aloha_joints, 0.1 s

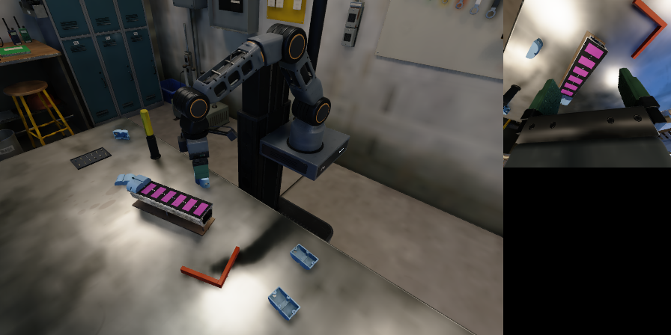R joints 99 29 84 0 67 24, -20 -501 1014, 0 0 -100, 84 -54 0, 94. Torso joints 480. Base. Camera 484 -862 1476, -50 60 -62, 76 65 2
[1.725, 0.506, 1.466, 0.005, 1.173, 0.420, 1.00, 0.480, 0.000, 0.000, 0.000]

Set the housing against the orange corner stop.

[1.769, 0.578, 1.423, -0.002, 1.138, 0.535, 1.00, 0.480, 0.000, 0.000, 0.000]
